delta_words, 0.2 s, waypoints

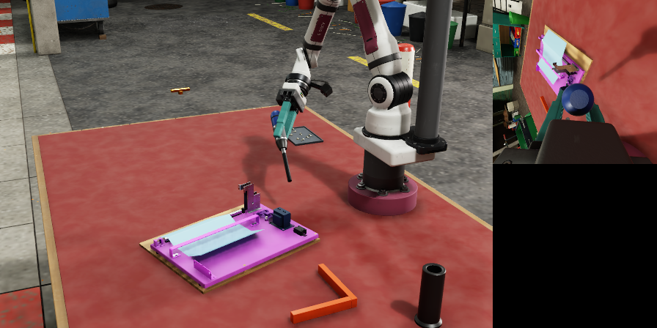R 78 540 1470, -32 66 -68, 36 74 56, 29. Camera 1456, -1 38 92, 100 2 0

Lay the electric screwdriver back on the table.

R right 6 down 9 away 22 tipnear 6 cw 14 tipright 7 close 29
